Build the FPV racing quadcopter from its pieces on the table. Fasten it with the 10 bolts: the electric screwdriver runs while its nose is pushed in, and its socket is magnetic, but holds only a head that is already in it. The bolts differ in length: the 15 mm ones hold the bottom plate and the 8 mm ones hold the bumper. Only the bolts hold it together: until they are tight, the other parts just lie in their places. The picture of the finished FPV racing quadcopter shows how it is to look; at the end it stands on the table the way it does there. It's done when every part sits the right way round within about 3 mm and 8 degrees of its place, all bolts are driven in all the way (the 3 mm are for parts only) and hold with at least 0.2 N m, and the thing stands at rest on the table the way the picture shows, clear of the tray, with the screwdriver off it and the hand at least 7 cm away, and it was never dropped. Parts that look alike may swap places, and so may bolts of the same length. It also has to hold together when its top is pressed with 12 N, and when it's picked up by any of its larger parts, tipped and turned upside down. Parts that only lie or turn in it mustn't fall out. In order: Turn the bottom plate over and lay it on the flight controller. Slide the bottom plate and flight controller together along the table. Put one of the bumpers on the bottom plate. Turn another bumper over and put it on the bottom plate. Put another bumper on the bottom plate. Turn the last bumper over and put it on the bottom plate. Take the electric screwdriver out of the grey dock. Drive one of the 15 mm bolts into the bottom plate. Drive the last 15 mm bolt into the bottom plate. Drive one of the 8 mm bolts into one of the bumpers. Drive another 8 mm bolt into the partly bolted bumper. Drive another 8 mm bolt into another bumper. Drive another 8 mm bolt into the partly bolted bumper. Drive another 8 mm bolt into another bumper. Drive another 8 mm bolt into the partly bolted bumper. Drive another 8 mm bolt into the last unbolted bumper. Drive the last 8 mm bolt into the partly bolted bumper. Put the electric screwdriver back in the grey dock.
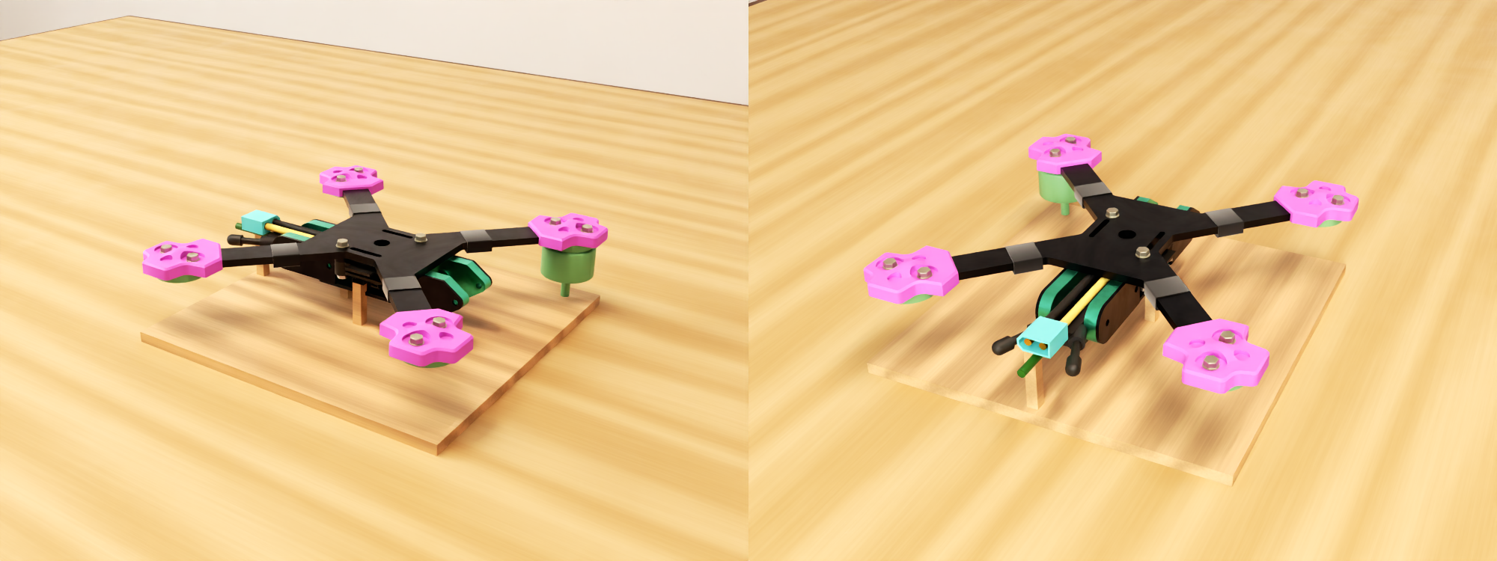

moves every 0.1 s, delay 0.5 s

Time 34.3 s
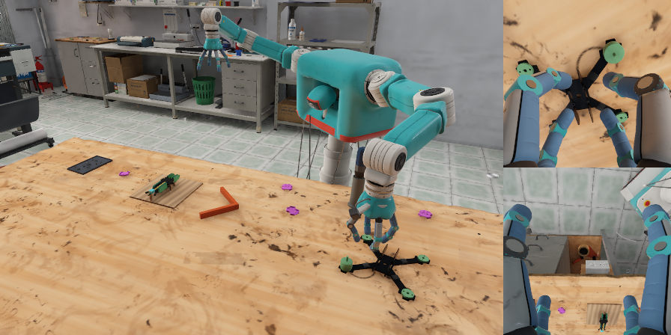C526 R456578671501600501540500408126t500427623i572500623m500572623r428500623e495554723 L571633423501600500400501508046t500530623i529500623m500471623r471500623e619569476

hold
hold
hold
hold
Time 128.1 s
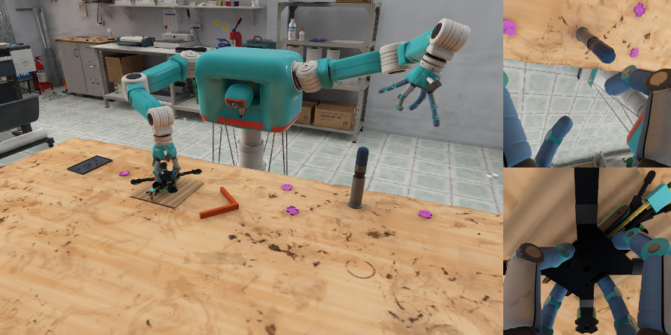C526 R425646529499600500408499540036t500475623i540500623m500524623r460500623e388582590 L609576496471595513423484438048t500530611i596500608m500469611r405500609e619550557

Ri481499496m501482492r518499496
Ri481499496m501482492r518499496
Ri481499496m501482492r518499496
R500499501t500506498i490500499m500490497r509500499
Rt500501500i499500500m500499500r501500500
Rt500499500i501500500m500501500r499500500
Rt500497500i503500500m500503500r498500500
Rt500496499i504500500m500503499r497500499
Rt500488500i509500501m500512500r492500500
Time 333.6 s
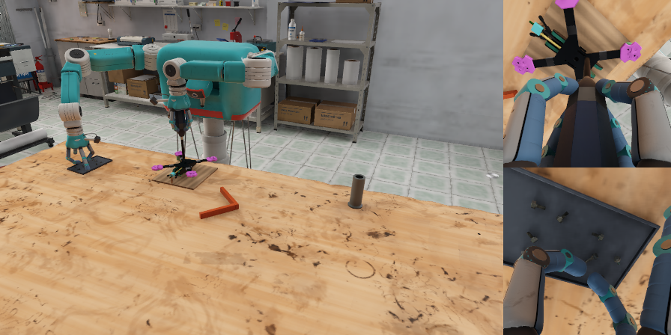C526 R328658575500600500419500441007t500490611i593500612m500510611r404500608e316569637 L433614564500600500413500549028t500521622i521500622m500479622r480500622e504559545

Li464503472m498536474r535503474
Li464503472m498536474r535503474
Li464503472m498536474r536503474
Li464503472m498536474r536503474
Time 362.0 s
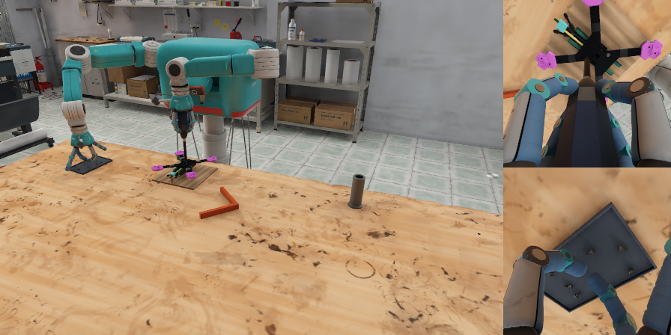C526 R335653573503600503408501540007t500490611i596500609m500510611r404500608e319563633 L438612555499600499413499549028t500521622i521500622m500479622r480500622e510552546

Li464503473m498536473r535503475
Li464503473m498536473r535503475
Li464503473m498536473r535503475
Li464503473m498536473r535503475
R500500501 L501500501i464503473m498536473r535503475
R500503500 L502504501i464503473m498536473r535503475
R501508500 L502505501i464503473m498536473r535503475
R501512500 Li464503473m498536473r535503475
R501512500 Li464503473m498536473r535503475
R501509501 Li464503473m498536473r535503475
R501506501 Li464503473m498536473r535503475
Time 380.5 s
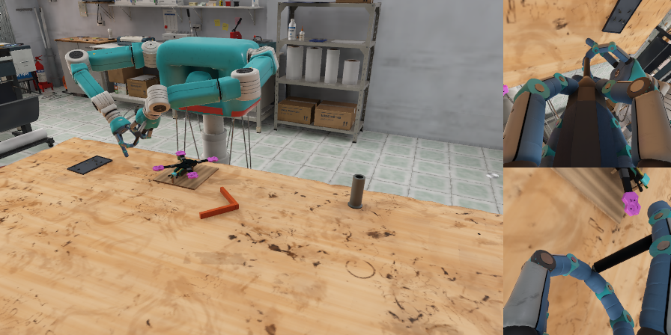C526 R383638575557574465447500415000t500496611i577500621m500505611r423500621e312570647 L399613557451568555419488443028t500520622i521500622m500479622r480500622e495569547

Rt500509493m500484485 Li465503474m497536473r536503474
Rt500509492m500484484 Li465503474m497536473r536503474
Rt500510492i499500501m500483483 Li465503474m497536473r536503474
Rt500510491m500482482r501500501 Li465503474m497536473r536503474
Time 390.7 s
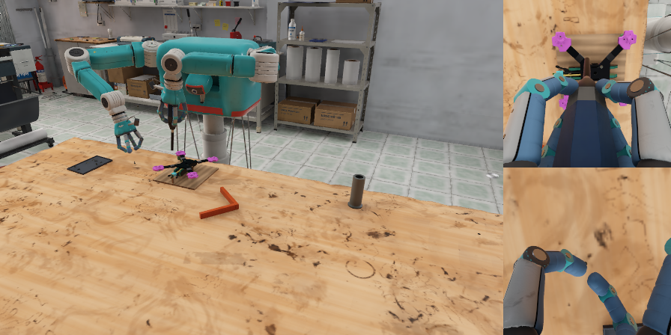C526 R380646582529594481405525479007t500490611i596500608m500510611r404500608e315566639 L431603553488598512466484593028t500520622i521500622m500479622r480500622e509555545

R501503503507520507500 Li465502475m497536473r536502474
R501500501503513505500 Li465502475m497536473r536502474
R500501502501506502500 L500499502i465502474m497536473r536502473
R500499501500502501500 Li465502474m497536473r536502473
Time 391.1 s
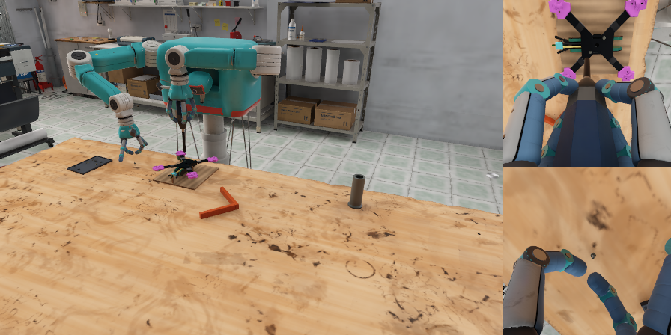C526 R379651584509599494406510534007t500490611i596500608m500510611r404500608e322568628 L438602552499600500465500594028t500520622i521500622m500479622r480500622e511549546

Li465502475m497536473r536502474
R501498501500500500500 Li465502475m497536473r536502474
Li465502475m497536473r536502474
Li465502474m497536473r536502473
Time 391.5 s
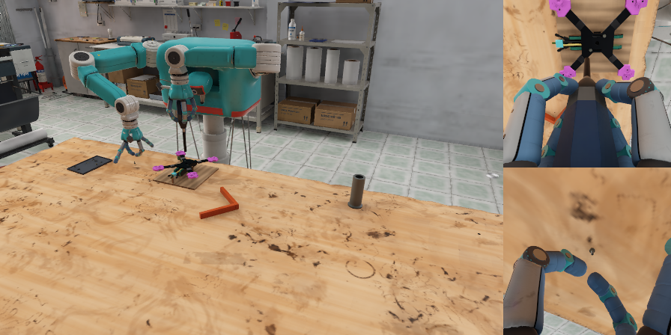C526 R379652585500600500415500553007t500490611i596500608m500510611r404500608e326568624 L438601552499600500465500594028t500520622i521500622m500479622r480500622e511548546

R500499501 Li465502474m497536473r536502473
Li465502475m497536473r536502474
Li465502475m497536473r536502474
Li465502475m497536473r536502474
Li465502474m497536473r536502473
Li465502474m497536473r536502473
Li465502475m497536473r536502474
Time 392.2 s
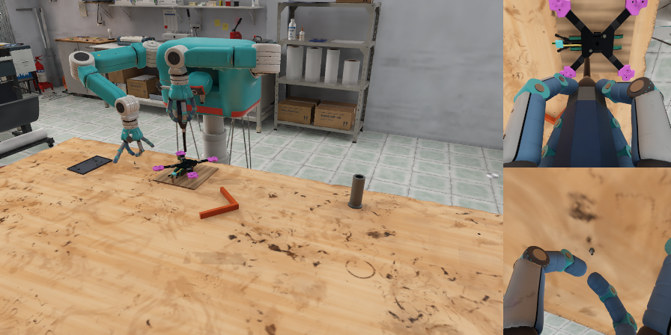C526 R379653585500600500416500554007t500490611i596500608m500510611r404500608e326568623 L438602552499600500465500594028t500520622i521500622m500479622r480500622e511548546

Li465502475m497536473r536502474
Li465502475m497536473r536502474
Li465502474m497536473r536502473
Li465502474m497536473r536502473
Li465502475m497536473r536502474
Li465502475m497536473r536502474
Li465502475m497536473r536502474
Li465502474m497536473r536502473
Li465502474m497536473r536502473
Li465502475m497536473r536502474
Li465502475m497536473r536502474
Li465502475m497536473r536502474
Li465502474m497536473r536502473
Li465502474m497536473r536502473
Li465502475m497536473r536502474
Li465502475m497536473r536502474
Li465502475m497536473r536502474
Li465502475m497536473r536502474
Li465502474m497536473r536502473
R500500498 Li465502474m497536473r536502473
R499501492 Li465502475m497536473r536502474
R498504489 Li465502475m497536473r536502474
R499507488 Li465502475m497536473r536502474
R499509492 Li465502475m497536473r536502474
R500510496 Li465502475m497536473r536502474
R500509500 Li465502474m497536473r536502473
R501507502 Li465502474m497536473r536502473
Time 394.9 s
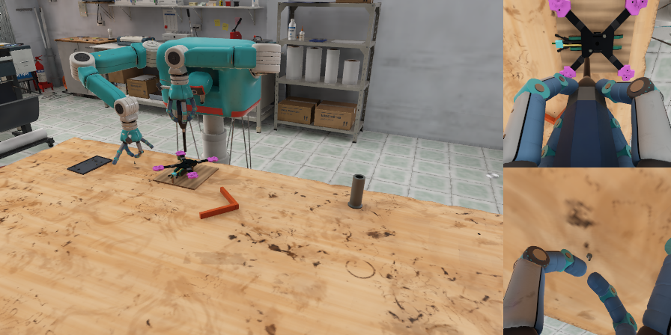C526 R379653582500600500416500554007t500490611i596500608m500510611r404500608e326569623 L438602552499600500465500594028t500520622i521500622m500479622r480500622e511548546

R501504502 Li465502475m497536473r536502474
R502502503 Li465502475m497536473r536502474
R502500504 Li465502475m497536473r536502474
R503499505 Li465502475m497536473r536502474
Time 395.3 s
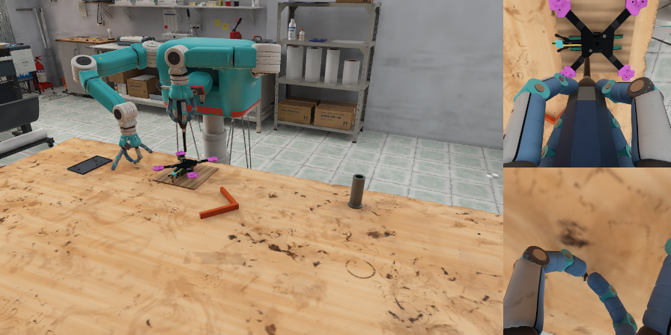C526 R378658579500600500416500554007t500490611i596500608m500510611r404500608e328572621 L438602552499600500465500594028t500520622i521500622m500479622r480500622e511548546

R502498505 Li465502475m497536473r536502474
R503498505 Li465502475m497536473r536502474
R503499505 Li465502474m497536473r536502473
R503499505 Li465502474m497536473r536502473
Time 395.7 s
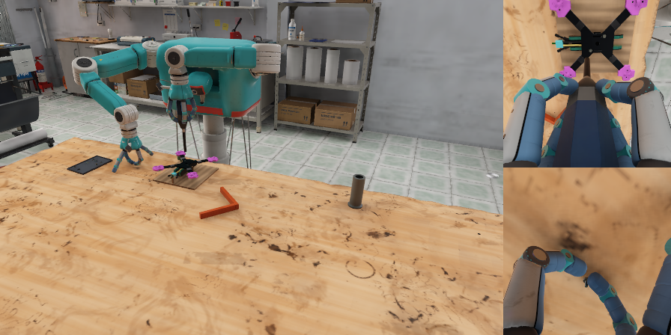C526 R379660580500600500416500554007t500490611i596500608m500510611r404500608e329574621 L438602552499600500465500594028t500520622i521500622m500479622r480500622e511548546

R503499505 Li465502475m497536473r536502474
R503499505 Li465502475m497536473r536502474
R503496505m500502502 Li465502475m497536473r536502474
R502492504 Li465502475m497536473r536502474
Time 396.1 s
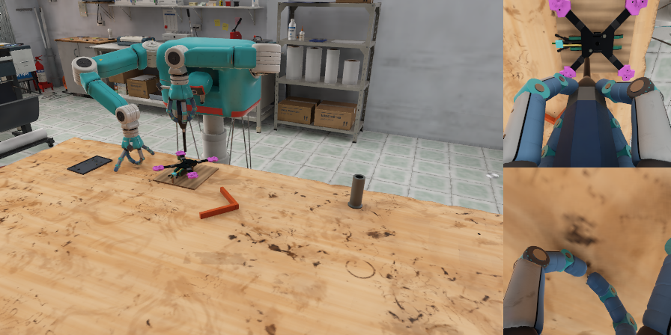C526 R380660581500600500416500554006t500490611i596500608m500510611r404500608e329574621 L438602552499600500465500594028t500520622i521500622m500479622r480500622e511548546

R501487501m500501501 Li465502475m497536473r536502474
R501483501 Li465502475m497536473r536502474
R500483500 Li465502475m497536473r536502474
R500487500 Li465502475m497536473r536502474
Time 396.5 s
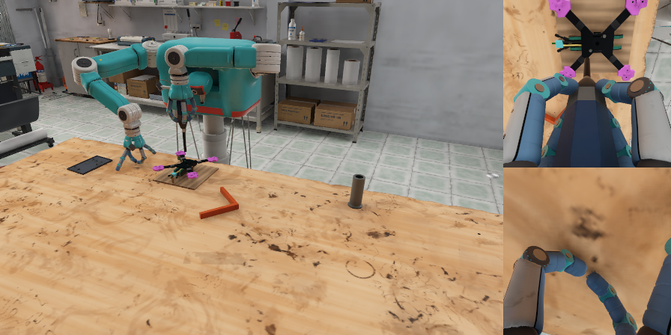C526 R381660583500600500415500553006t500490611i596500608m500509610r404500608e329574621 L438602552499600500465500594028t500520622i521500622m500479622r480500622e511548546

R500492500 Li465502475m497536473r536502474
Li465502474m497536473r536502473
Li465502474m497536473r536502473
Li465502475m497536473r536502474
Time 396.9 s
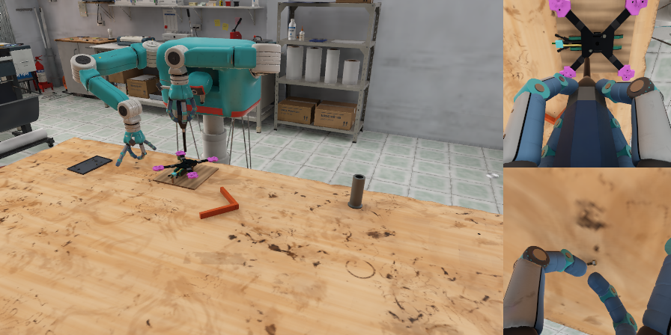C526 R381654584500600500416500554007t500490611i596500608m500511611r404500608e327570622 L438602552499600500465500594028t500520622i521500622m500479622r480500622e511548546

Li465502475m497536473r536502474
Li465502475m497536473r536502474
Li465502475m497536473r536502474
Li465502475m497536473r536502474
Li465502475m497536473r536502474
Li465502475m497536473r536502474
Li465502475m497536473r536502474
Li465502475m497536473r536502474
Li465502474m497536473r536502473
Li465502474m497536473r536502473
Li465502475m497536473r536502474
Li465502475m497536473r536502474
Li465502475m497536473r536502474
Li465502475m497536473r536502474
Li465502475m497536473r536502474
Li465502475m497536473r536502474
Li465502475m497536473r536502474
Li465502475m497536473r536502474
Li465502475m497536473r536502474
Li465502474m497536473r536502473
Li465502474m497536473r536502473
Li465502475m497536473r536502474
Li465502475m497536473r536502474
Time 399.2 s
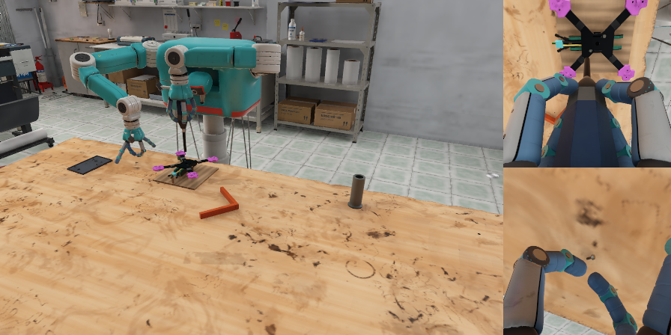C526 R381652584500600500416500554007t500490611i596500608m500511611r404500608e327569622 L438602552499600500465500594028t500520622i521500622m500479622r480500622e511548546

Li465502475m497536473r536502474
Li465502475m497536473r536502474
Li465502475m497536473r536502474
Li465502475m497536473r536502474
Li465502475m497536473r536502474
Li465502475m497536473r536502474
Li465502475m497536473r536502474
Li465502474m497536473r536502473
Li465502474m497536473r536502473
Li465502475m497536473r536502474
Li465502475m497536473r536502474
Li465502475m497536473r536502474
R500500502500501500500 Li465502475m497536473r536502474
R500503503500505500500 Li465502475m497536473r536502474
R500508503500511500500 Li465502475m497536473r536502474
R499513504500517500500 Li465502475m497536473r536502473
R498515505500518500500 Li465502475m497536473r536502473
R498514504500514500500 Li465502475m497536473r536502474
R500511502500508500500 Li465502475m497536473r536502474
R500506501 Li465502475m497536473r536502474
R500503501500501500500 Li465502475m497536473r536502473
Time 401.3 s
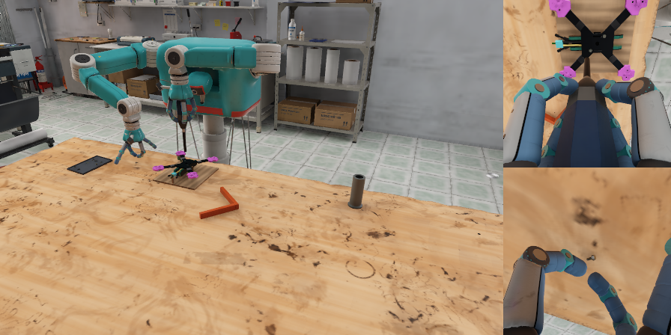C526 R381654584500600500420500560007t500490611i596500608m500511611r404500608e327571622 L438602552499600500465500594028t500520622i521500622m500479622r480500622e511548546

Li465502475m497536473r536502473
Li465502475m497536473r536502474
Li465502475m497536473r536502474
Li465502475m497536473r536502474
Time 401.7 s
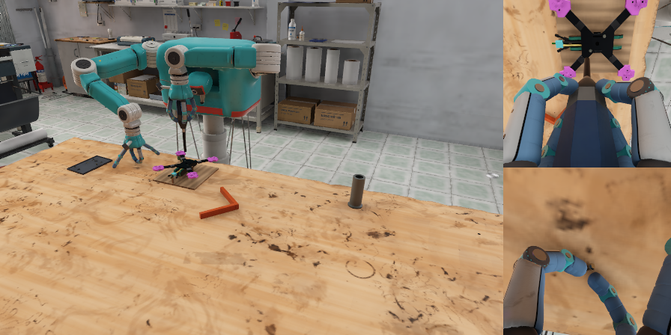C526 R380661585500600500434500575007t500490611i596500608m500511611r404500608e327576623 L438602552499600500465500594028t500520622i521500622m500479622r480500622e511548546

Li465502475m497536473r536502473
Rt500499501m500500501 Li465502475m497536473r536502473
Li465502475m497536473r536502474
Rt500504501m500496501 Li465502475m497536473r536502474
Li465502475m497536473r536502474
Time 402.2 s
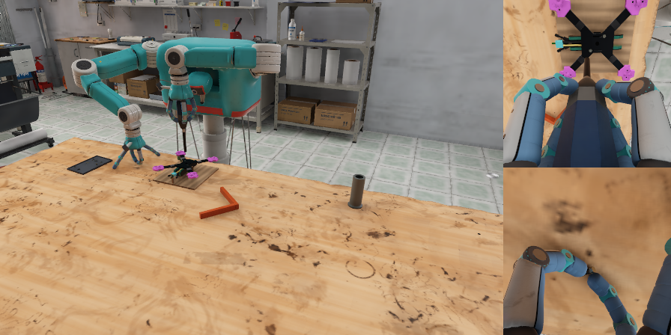C526 R380661585500600500435500576007t500490611i596500608m500510611r404500608e327576623 L438602552499600500465500594028t500520622i521500622m500479622r480500622e511548546

Rt500504500m500495500 Li465502475m497536473r536502473
Rt500505500m500495500 Li465502475m497536473r536502473
Rt500501499i499500501m500499499r500500501 Li465502475m497536473r536502474
Rt500501499i496500503m500498498r502500502 Li465502475m497536473r536502474
Ri495500504r504500503 Li465502475m497536473r536502474
Ri495500504r505500504 Li465502475m497536473r536502473
Ri496500503r505500504 Li465502475m497536473r536502473
Ri496500503 Li465502475m497536473r536502474
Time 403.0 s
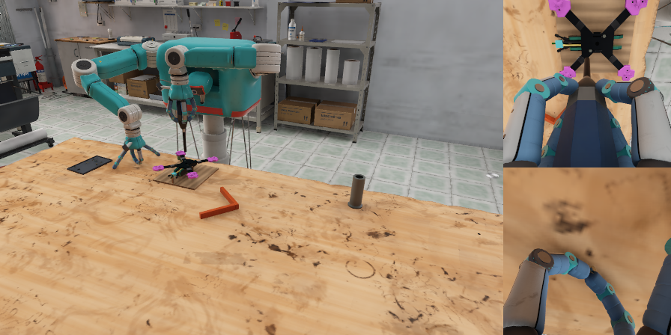C526 R380661585500600500435500576000t500495611i596500608m500506611r404500608e327576623 L438602552499600500465500594028t500520622i521500622m500479622r480500622e511548546

R500499501t500501499m500497498r504500503 Li465502475m497536473r536502474
R500497501t500502499m500496498r505500503 Li465502475m497536473r536502474
R500494501 Li465502475m497536473r536502473
R500489501t500503498m500495497 Li465502475m497536473r536502473
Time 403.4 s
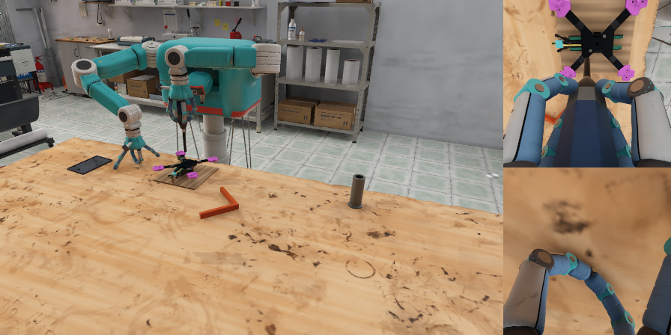C526 R380661585500600500435500576000t500495610i593500611m500506610r407500611e327576623 L438602552499600500465500594028t500520622i521500622m500479622r480500622e511548546

R500486501t500504498i497500502m500494496 Li465502475m497536473r536502474
R500488501t500504497i497500502m500493495 Li465502475m497536473r536502474
R500491501t500505497i497500503m500492495r501500501 Li465502475m497536473r536502474
Rt500506496i497500502m500491494 Li465502475m497536473r536502473
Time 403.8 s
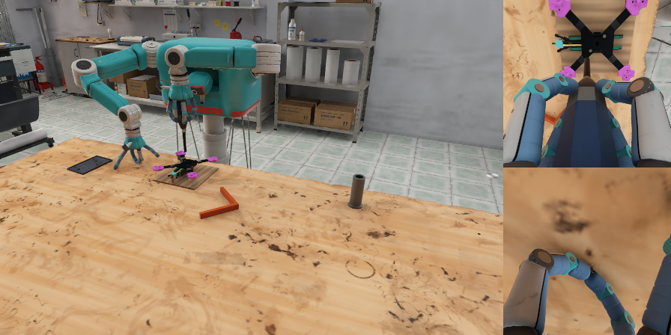C526 R380661585500600500435500576000t500495610i592500612m500506610r409500613e327576623 L438602552499600500465500594028t500520622i521500622m500479622r480500622e511548546

Ri495500503m500490493 Li465502475m497536473r536502473
Rt500507495i497500502m500489492r503500502 Li465502475m497536473r536502473
Rt500508494i495500503m500488490r503500502 Li465502475m497536473r536502474
Rt500508493i495500503m500487489r504500503 Li465502475m497536473r536502474
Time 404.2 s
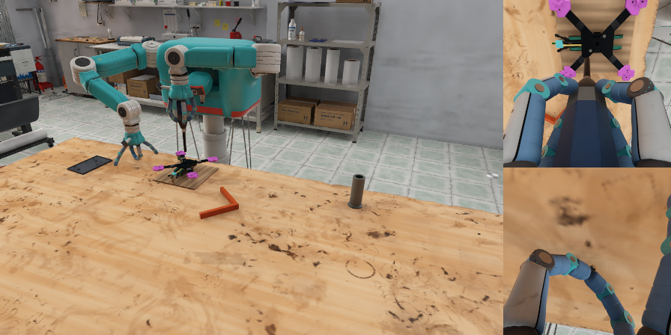C526 R380656585500600500435500576000t500495611i588500615m500506611r412500614e326573624 L438602552499600500465500594028t500520622i521500622m500479622r480500622e511548546

Rt500509493m500486489r504500502 Li465502475m497536473r536502474
R501498501t500509492i496500502m500485488r504500503 Li465502475m497536473r536502473
Ri496500502r505500503 Li465502475m497536473r536502473
Li465502475m497536473r536502473
Ri497500501r506500503 Li465502475m497536473r536502474
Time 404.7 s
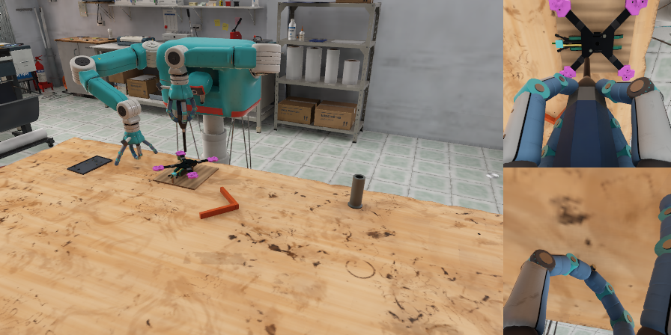C526 R380656585500600500435500576000t500495611i584500617m500506611r414500616e326573624 L438602552499600500465500594028t500520622i521500622m500479622r480500622e511548546

Li465502475m497536473r536502474
Li465502475m497536473r536502473
Li465502475m497536473r536502473
Li465502475m497536473r536502473
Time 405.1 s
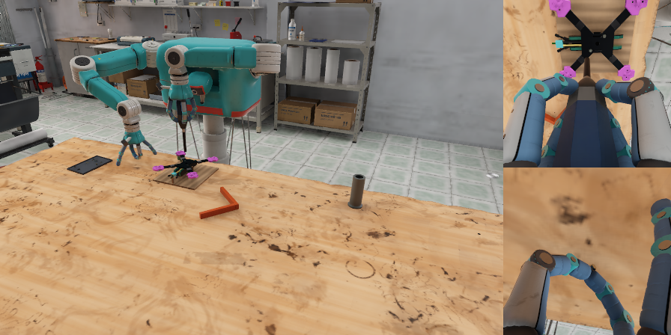C526 R380656585500600500435500576000t500495611i578500621m500506611r419500619e326573624 L438602552499600500465500594028t500520622i521500622m500479622r480500622e511548546

Li465502475m497536473r536502474
Rt500509493m500487489 Li465502475m497536473r536502474
Rt500506495i501500500m500491492r499500500 Li465502475m497536473r536502473
Rt500503498i504500498m500495496r496500498 Li465502475m497536473r536502473
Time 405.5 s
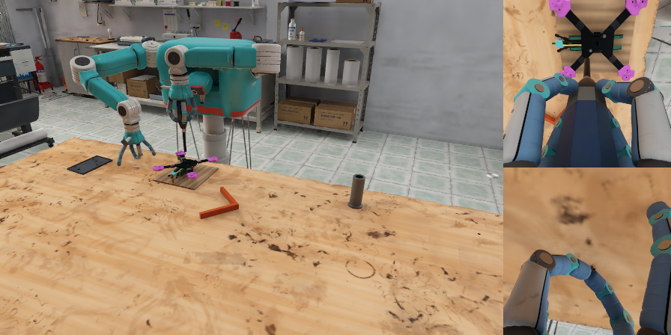C526 R380656585500600500435500576000t500495611i576500622m500505611r424500622e326573624 L438602552499600500465500594028t500520622i521500622m500479622r480500622e511548546

R500498500499497499500i508500496r493500496 L499497501501500501500i465502475m497536473r536502473
R500496500498492498500i509500495r492500495 L496497500503500502500i465502475m497536473r536502474
R500494499496485495500i508500496r492500496 L490497499505500505500i465502475m497536473r536502474
R499491498493476493500i505500497r494500497e490492511 L484497498507500507500i465502475m497536473r536502473
R499489498491471492500i503500498r497500498 L481498497509500508500i465502475m497536473r536502473
R499488498489468492500t500503498r497500497 L479498497510500509500i465502475m497536473r536502473
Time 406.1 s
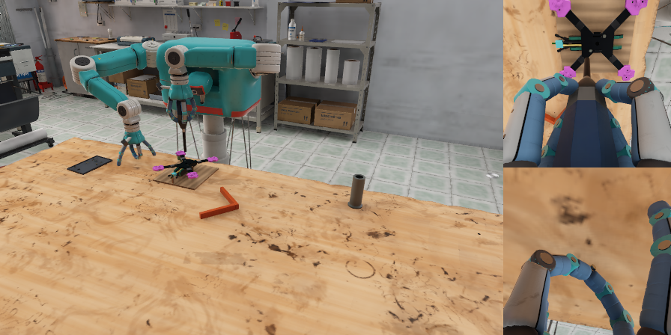C526 R380656585500600500435500576000t500495611i577500621m500505611r423500621e326573624 L438602552499600500465500594028t500520622i521500622m500479622r480500622e511548546

R499489498488467492500r496500497 L479499496511500510500i465502475m497536473r536502474
R499490498486468493500 L478501496511500510500i465502475m497536473r536502474
R499489498485468494500 L478502496510500509500i465502475m497536473r536502473
R499488498484468495500 L478502497510500509500i465502475m497536473r536502473
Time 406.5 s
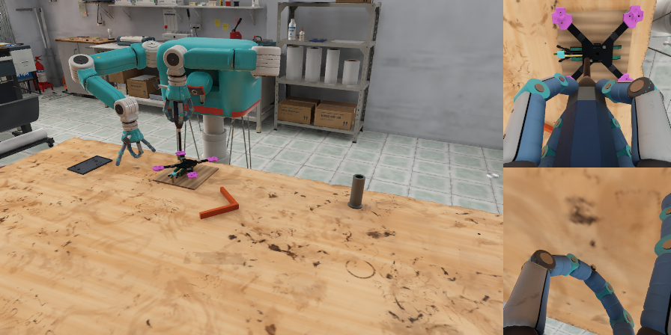C526 R380653584509599494417511554000t500496611i586500616m500505611r412500616e322570628 L433601551491599509466488593028t500520622i521500622m500479622r480500622e509552546

R499489498482469496500e491495516 L478503498510500510500i465502475m497536473r536502473
R500489498481470497500r499500499 L478505498510500510500i465502475m497536473r536502474
R500489497480470497500i501500500 L478506498511500510500i465502475m497536473r536502474
R499488497479471498500m500495496 L477506498511500509500i465502475m497536473r536502473
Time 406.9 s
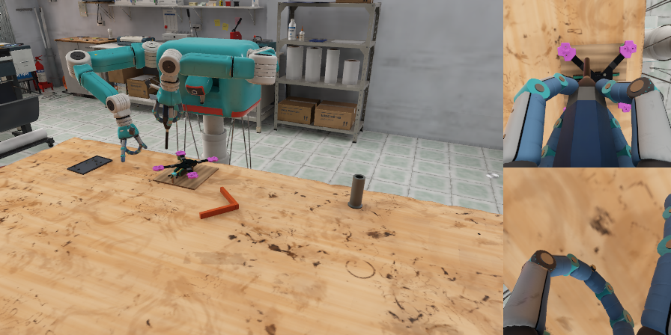C526 R380650583523596485404525513000t500496611i587500615m500505611r411500615e318569635 L424602550479595523468471590028t500520622i521500622m500479622r480500622e507557545

R499490498478473499500 L477508499510500509500i465502475m497536473r536502473
R499490497478475499500i502500498 L476508499510500509500i465502475m497536473r536502473
R499491497481479500500i503500498 L479507503509499508500i465502475m497536473r536502474
R499493499486486501500 L485508509507499507500i465502475m497536473r536502474
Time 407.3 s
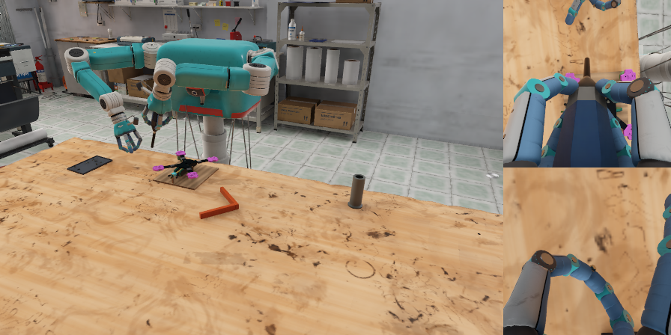C526 R380644581540588474414527457000t500496611i588500615m500505611r409500613e313567644 L413605548465585539474451583028t500520622i521500622m500479622r480500622e501568546

R500495501492492500500 L493508516504500505500i465502475m497536473r536502474e501511503
R501497501 L499508521i465502475m497536473r536502473
R501499501499499500500 L501506520i465502475m497536473r536502473
R501500501 L503505515i465502475m497536473r536502474
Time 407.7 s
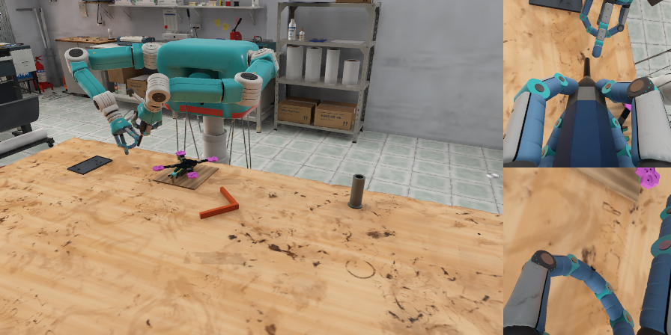C526 R380640579554577466438509422000t500496611i589500615m500505611r411500614e310569650 L402609548454572552482435574028t500520622i521500622m500479622r480500622e493576548

L502500508i465502475m497536473r536502474
Li465502475m497536473r536502473
L501498502i465502475m497536473r536502473
Li465502475m497536473r536502473
